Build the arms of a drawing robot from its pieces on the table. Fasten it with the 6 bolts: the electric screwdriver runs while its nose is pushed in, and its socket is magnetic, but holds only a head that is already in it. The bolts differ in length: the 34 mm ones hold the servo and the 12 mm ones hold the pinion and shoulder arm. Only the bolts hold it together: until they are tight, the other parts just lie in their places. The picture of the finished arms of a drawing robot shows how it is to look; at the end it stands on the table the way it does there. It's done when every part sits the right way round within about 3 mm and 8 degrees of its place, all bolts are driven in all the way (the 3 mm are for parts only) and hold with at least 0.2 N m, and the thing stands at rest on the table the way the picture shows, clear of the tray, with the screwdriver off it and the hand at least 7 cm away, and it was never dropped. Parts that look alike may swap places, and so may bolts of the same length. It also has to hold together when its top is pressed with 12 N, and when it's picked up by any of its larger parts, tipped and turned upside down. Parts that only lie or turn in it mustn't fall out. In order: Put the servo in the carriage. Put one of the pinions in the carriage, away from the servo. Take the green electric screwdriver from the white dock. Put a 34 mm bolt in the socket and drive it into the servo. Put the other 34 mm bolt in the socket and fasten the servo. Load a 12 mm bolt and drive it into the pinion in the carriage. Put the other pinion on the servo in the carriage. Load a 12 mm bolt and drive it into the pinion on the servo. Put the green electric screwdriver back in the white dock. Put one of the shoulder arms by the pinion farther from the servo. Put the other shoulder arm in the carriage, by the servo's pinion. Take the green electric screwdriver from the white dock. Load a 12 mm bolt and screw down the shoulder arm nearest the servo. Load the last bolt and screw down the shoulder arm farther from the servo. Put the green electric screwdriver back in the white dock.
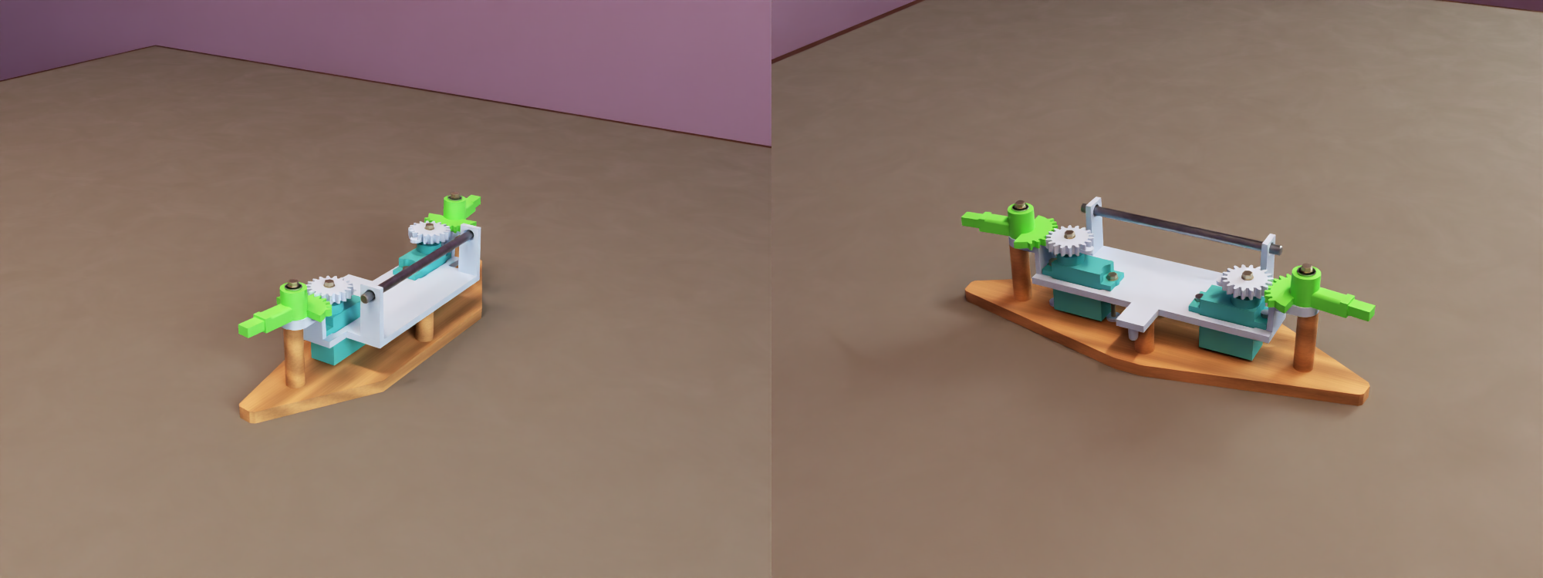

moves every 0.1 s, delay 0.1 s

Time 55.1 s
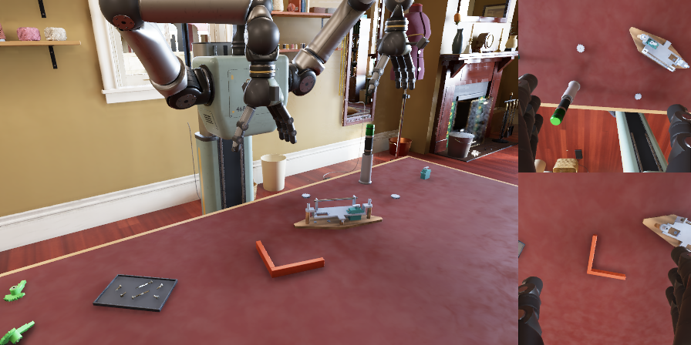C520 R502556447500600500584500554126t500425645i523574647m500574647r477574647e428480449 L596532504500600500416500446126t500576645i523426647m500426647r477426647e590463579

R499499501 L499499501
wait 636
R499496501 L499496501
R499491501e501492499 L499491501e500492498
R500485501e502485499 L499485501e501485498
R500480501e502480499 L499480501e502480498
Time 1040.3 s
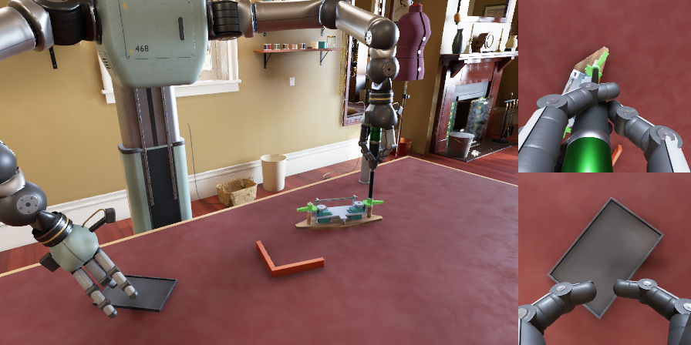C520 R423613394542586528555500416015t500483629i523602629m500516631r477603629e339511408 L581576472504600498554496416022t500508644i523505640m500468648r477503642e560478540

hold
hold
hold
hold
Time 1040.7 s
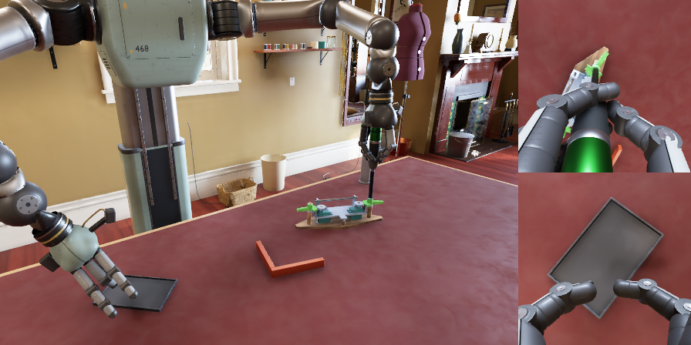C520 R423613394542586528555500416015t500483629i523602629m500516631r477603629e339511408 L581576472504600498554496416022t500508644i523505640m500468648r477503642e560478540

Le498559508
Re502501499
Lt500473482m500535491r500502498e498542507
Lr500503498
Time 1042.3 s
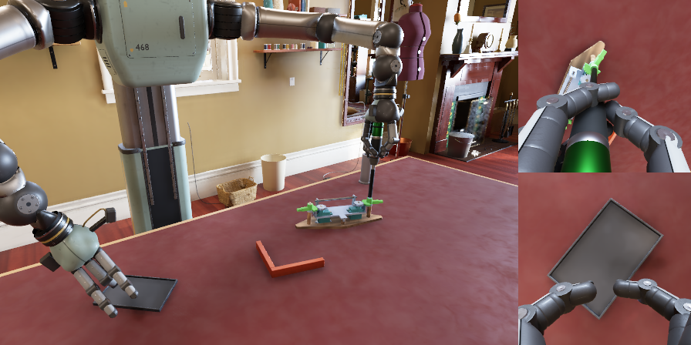C520 R423613394542586528555500416015t500483629i523602629m500516631r477603629e339510408 L585576481491596474556483419022t500507643i523505640m500467649r477503640e558489563

L506504517488500506500
L504502512492500504500
L501498508496501502500
L501491506m500537489r500500501
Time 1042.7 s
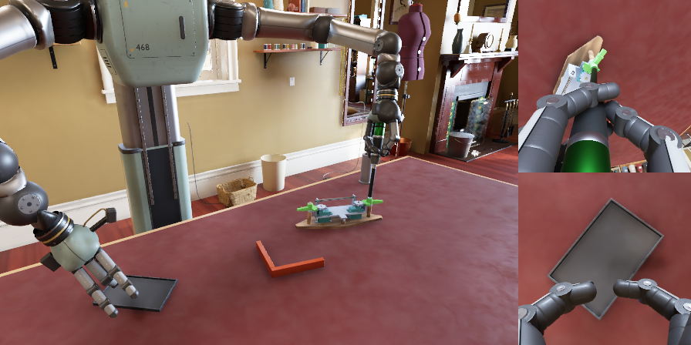C520 R424613394542586528555500416015t500483629i523602629m500516631r477603629e339511408 L588576485485591462557477421022t500507643i523505640m500467649r477503640e556489571

L502484506
L502479507
L502479509500500501500
L501485506r500501499
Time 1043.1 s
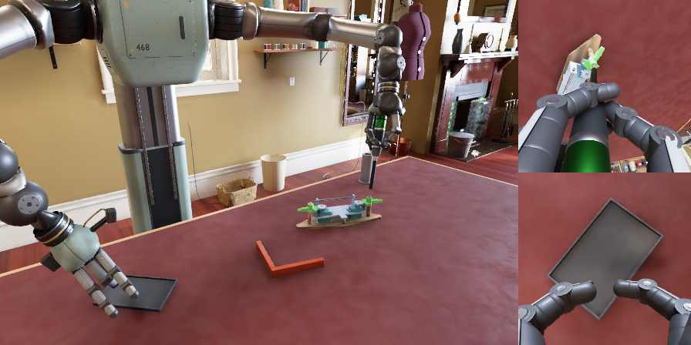C520 R424613394542586528555500416015t500483629i523602629m500516631r477603629e339510408 L589568489484591462557477421022t500507643i523505640m500467649r477503642e556487574

hold
hold
hold
L499498501t500475484
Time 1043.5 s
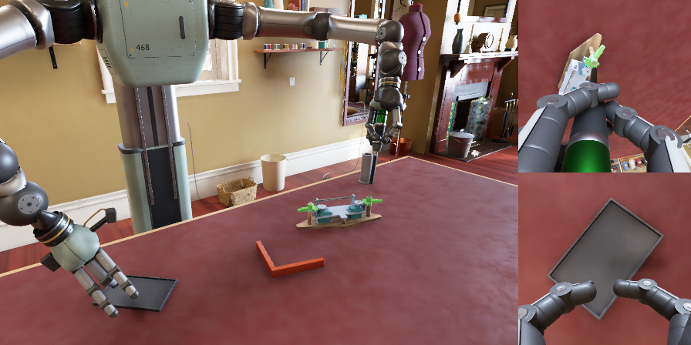C520 R424613394542586528555500416015t500483629i523602629m500516631r477603629e339511408 L590568489484591462557477421022t500507643i523505640m500467649r477503641e556486574

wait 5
Lm500538488
hold
Lr500499500
hold
hold
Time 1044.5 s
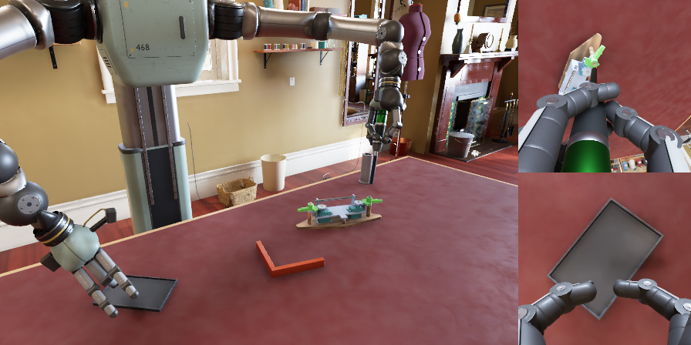C520 R424613394542586528555500416015t500483629i523602629m500516631r477603629e339511408 L590568489484591462557477421022t500507643i523505640m500467649r477503641e556486574

hold
hold
hold
hold
hold
hold
hold
hold
hold
hold
hold
hold
hold
Lr500499501
Lt500476485
hold
hold
hold
hold
hold
hold
hold
hold
hold
hold
hold
hold
hold
hold
hold
hold
hold
hold
hold
hold
hold
hold
Lt500476486
hold
hold
Lm500538487
hold
hold
hold
hold
hold
hold
hold
hold
hold
hold
hold
hold
Lt500477486
hold
hold
hold
hold
hold
hold
hold
hold
hold
hold
hold
hold
hold
hold
hold
hold
hold
hold
hold
hold
hold
hold
hold
hold
hold
hold
hold
hold
hold
hold
hold
Lm500539486
hold
hold
hold
hold
hold
hold
hold
Lt500478487
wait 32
Lr500499501
hold
hold
Lr500499500
hold
hold
hold
Lt500478488
hold
hold
Lt500478487
hold
hold
hold
hold
hold
hold
hold
hold
hold
hold
hold
hold
hold
hold
hold
hold
hold
hold
hold
hold
Lr500498501
hold
hold
hold
hold
hold
hold
hold
hold
hold
Lt500478488
hold
hold
hold
hold
hold
hold
hold
hold
hold
hold
hold
hold
hold
hold
hold
hold
hold
hold
hold
hold
Lt500479488
hold
hold
hold
hold
hold
hold
L498497502501500499500
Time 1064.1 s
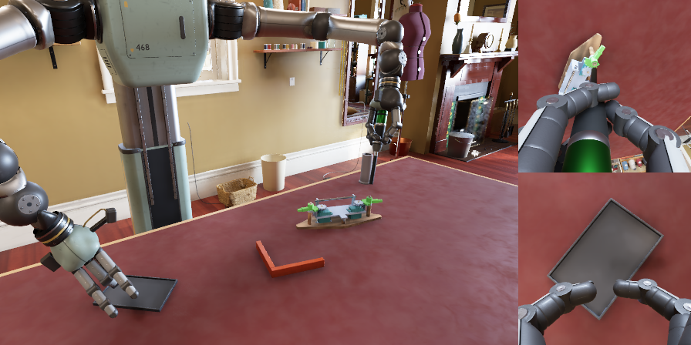C520 R424613394542586528555500416015t500483629i523602629m500516631r477603629e339511408 L590568489484591462557477421022t500508644i523505640m500467649r477502642e556486574

L498495505503500498500
L497492509506500497500
L496489512509500496500
L496486515512500494500
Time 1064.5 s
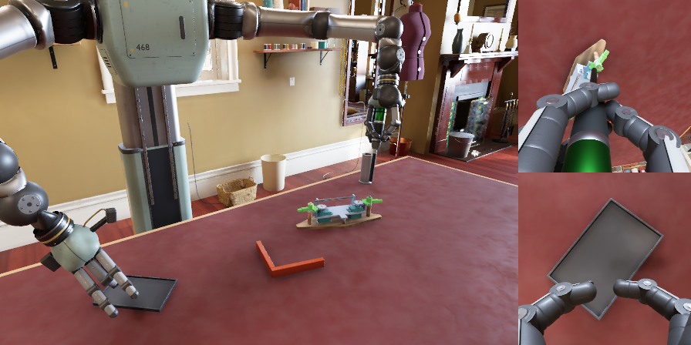C520 R424613394542586528555500416015t500483629i523602629m500516631r477603629e339511408 L589565493489595472556482419022t500508644i523505640m500467649r477502642e556485574

L496484517514500493500
L496486517513500494500
L496490513510500495500e503492493
Re501503499 L497492510508500496500e502485493
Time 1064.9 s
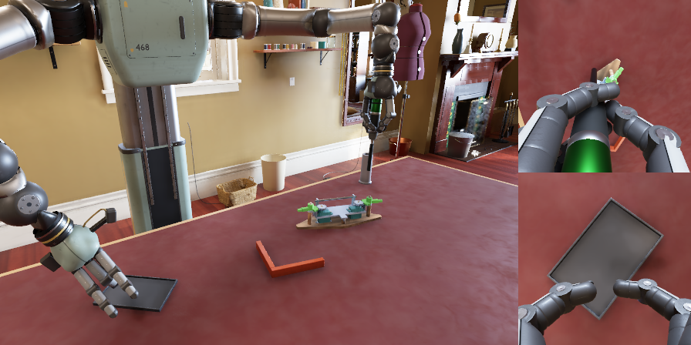C520 R424613394542586528555500416015t500483629i523602629m500516631r477603629e339510408 L588560500498599488554491417022t500508644i523505640m500467649r477502642e556483573

L497493508507500497500e502484493
L497491509506500498500e501484494
L498492505503500498500
L498498503
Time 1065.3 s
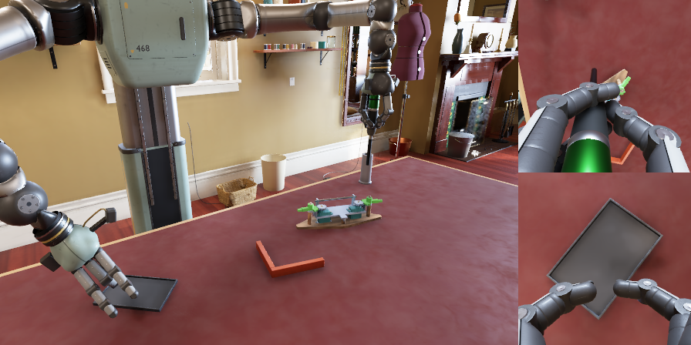C520 R423613394542586528555500416015t500483629i523602629m500516631r477603629e339511408 L588559502501600494554495416022t500508644i523505640m500467649r477502642e557478572

hold
hold
hold
hold
B495506500
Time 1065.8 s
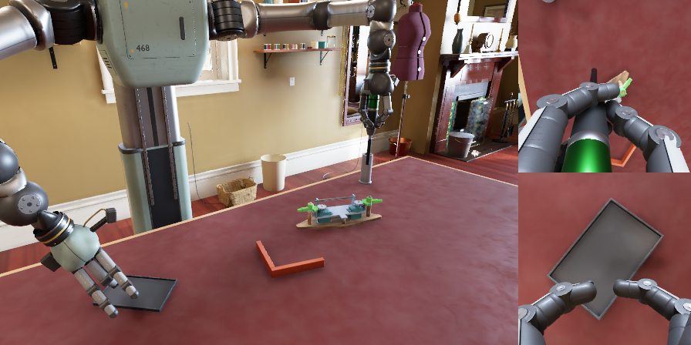C520 R424613394542586528555500416015t500483629i523602629m500516631r477603629e339511408 L588559502501600495554495416022t500508644i523505640m500467649r477502642e557478572

B487516500
B478527500
B470536501
B464543501
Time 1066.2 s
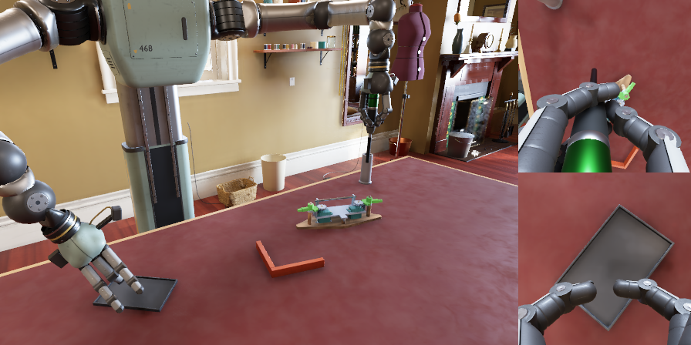C520 R426614403542586528555501416015t500483629i523602629m500516631r477603629e342511421 L590559511502600495554495416022t500508644i523505640m500467649r477502642e560478585

B462547501
B462546500
B465543500
B470536500
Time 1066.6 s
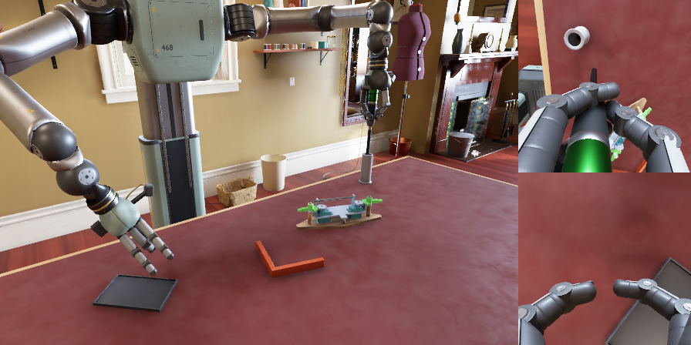C520 R435613429542587528555500416015t500483629i523602629m500516631r477603629e351511445 L599559538501600494554494416022t500508644i523505640m500467649r477502642e568478609

B478527501
B486517501
hold
hold
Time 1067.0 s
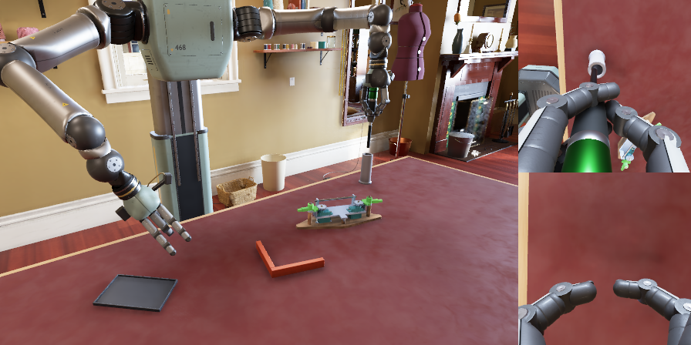C520 R439613442542587527555500417015t500483629i523602629m500516631r477603629e354511455 L603559551501600494554494416022t500508644i523505640m500467649r477502642e571478619

hold
hold
hold
hold
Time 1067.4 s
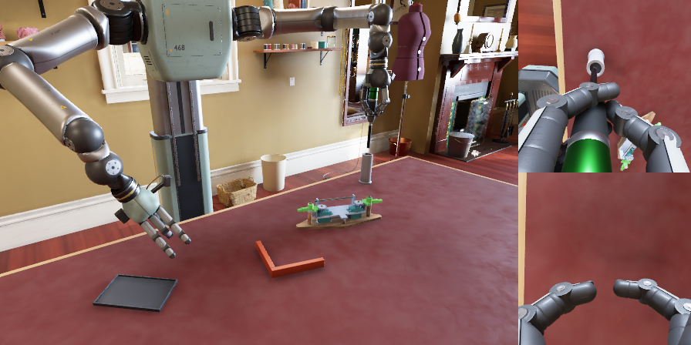C520 R439613440542586528555500417015t500483629i523602629m500516631r477603629e354511454 L603559549501600495554495416022t500508644i523505640m500467649r477502642e571478619

hold
hold
hold
hold
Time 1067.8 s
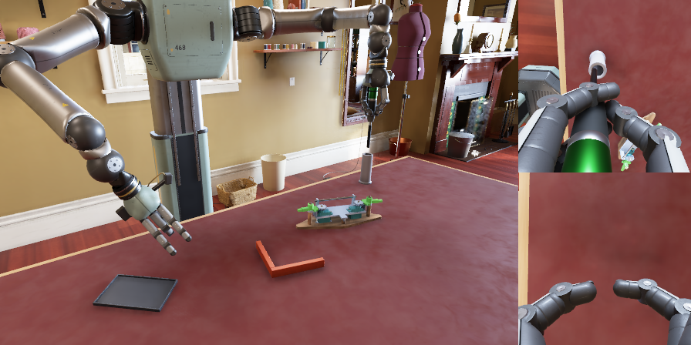C520 R439613441542586528555500417015t500483629i523602629m500516631r477603629e354511455 L603559550501600494554495416022t500508644i523505640m500467649r477502642e571478619

hold
hold
hold
hold
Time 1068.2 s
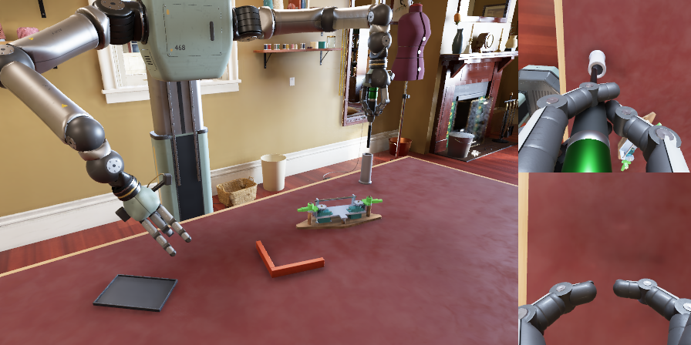C520 R439613441542586528555500417015t500483629i523602629m500516631r477603629e354511455 L603559550501600494554495416022t500508644i523505640m500467649r477502642e571478619

hold
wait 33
L498501500
L498504499
L498507498
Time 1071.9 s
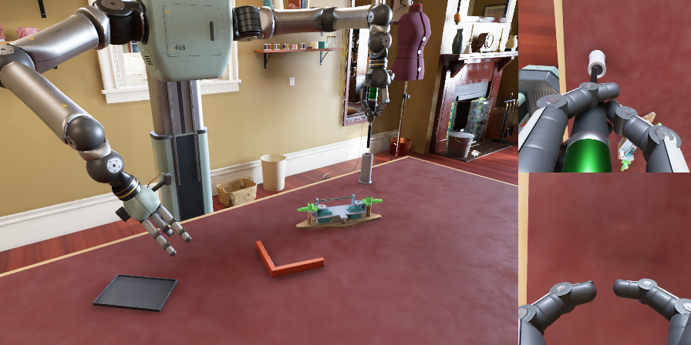C520 R439613441542586528555500417015t500483629i523602629m500516631r477603629e354511455 L603560550501600494554495416022t500508644i523505640m500467649r477502642e571478619

L498511497t500480489
L498515497
L498518497
L497522498
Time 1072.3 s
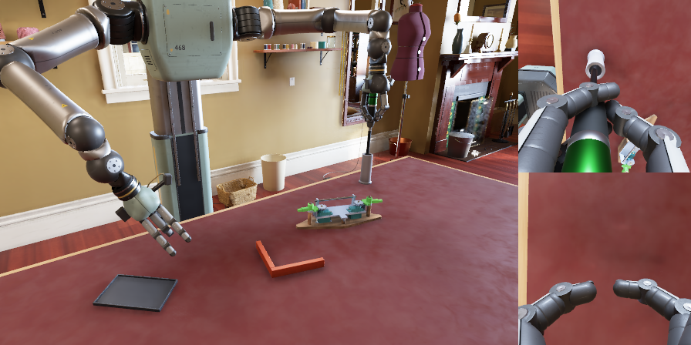C520 R439613441542586528555500417015t500483629i523602629m500516631r477603629e354511455 L602567548501600495555495416022t500508644i523505640m500467649r477502642e572480617

L497527499
L498529500
L499529501
L499527501
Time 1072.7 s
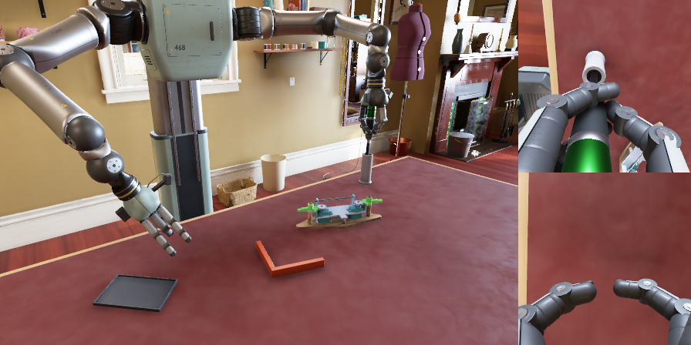C520 R439613441542586528555500417015t500483629i523602629m500516631r477603629e354511455 L602578548501600495554495416022t500508644i523505640m500467649r477502642e572483614

L499523501
L499516501
L499511501
L499507501
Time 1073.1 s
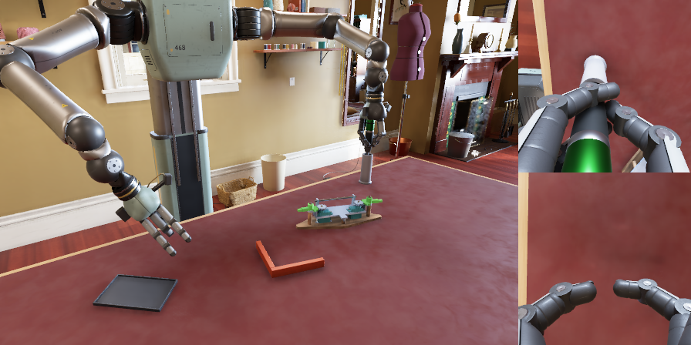C520 R439613441542586528555500417015t500483629i523602629m500516631r477603629e354511455 L602588548501600495554495416022t500508644i523505640m500467649r477502642e573485613

L498505501
L499503500
L499502500
L499500501
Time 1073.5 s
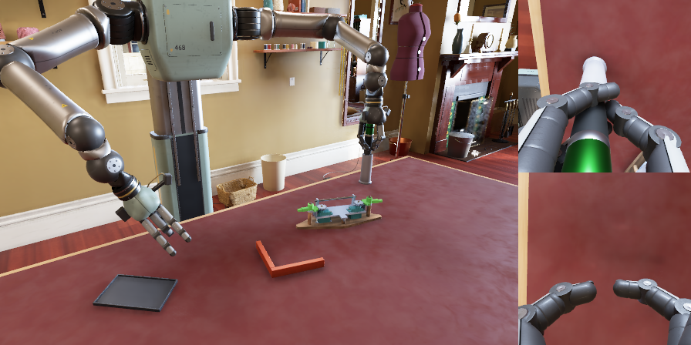C520 R439613441542586528555500417015t500483629i523602629m500516631r477603629e354511455 L602591548501600494555495416022t500508644i523505640m500467649r477502642e573486612

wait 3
Lm500534489
L498499501t500490496m500519496r500499501
Lt500501500m500501500r500499500
Li500499500m500499500
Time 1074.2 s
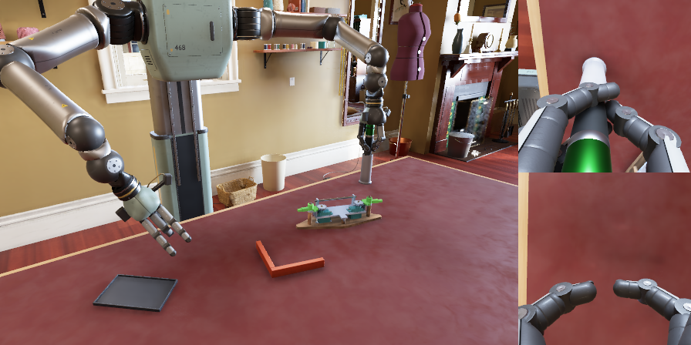C520 R439613441542586528555500417015t500483629i523602629m500516631r477603629e354511455 L602591548502600494554494416023t500508645i523505640m500467649r477502642e573486612

hold
Lt500500499i500498500m500499500r500498500
Lt500500499i500497500r500497500
Lt500505499i500492501m500496499r500492501
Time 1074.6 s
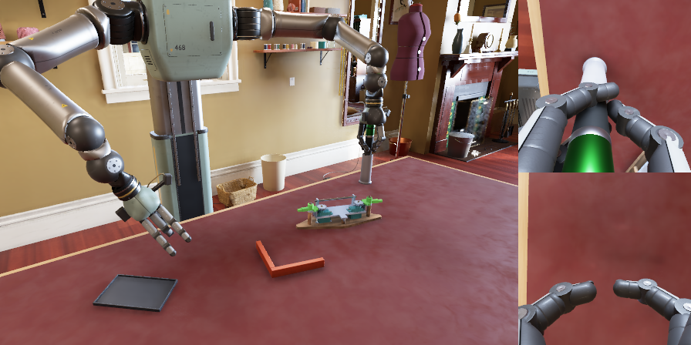C520 R439613441542586528555500417015t500483629i523602629m500516631r477603629e354511455 L602591548501600494554495416028t500511645i523503640m500465649r477501642e573486612

Lt500511499i500484504m500496498r500482503
Lt500511500i500483505m500499498r500483504
Lt500506500i500488504m500503498r500489503
Lt500505501i500489503m500501499r500492502
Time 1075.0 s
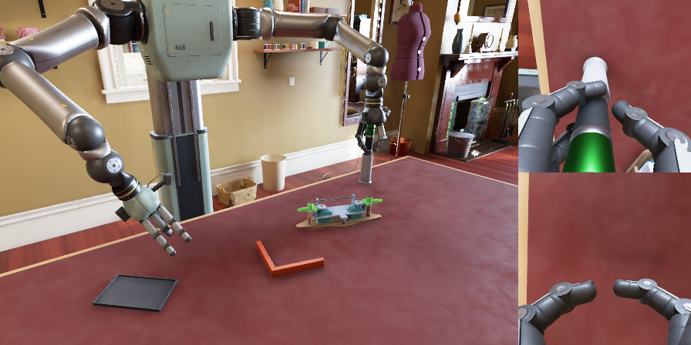C520 R439613441542586528555500417015t500483629i523602629m500516631r477603629e354511455 L602591548501600495554495416039t500520644i523488644m500463647r477485645e573486612

Lt500506501i500489502m500496500r500491502
Lt500507500i500490501r500491501
Lt500505500m500498500r500494500
hold
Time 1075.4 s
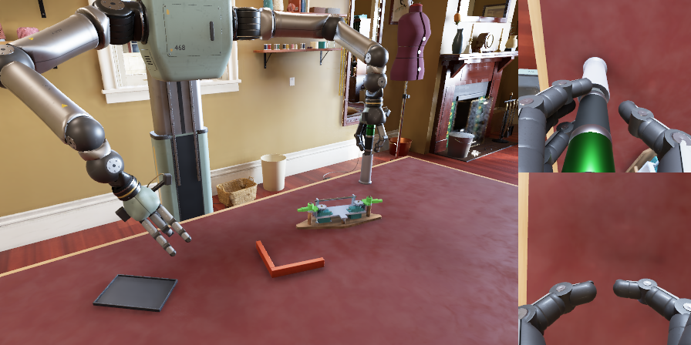C520 R439613441542586528555500417015t500483629i523602629m500516631r477603629e354511455 L602591548501600495554495416047t500526645i523476646m500461647r477476647e573486612

Lt500503500i500497500r500497500
Lt500506500i500495500m500497500r500495500
Lt500505500i500495500r500495500
Lm500499500
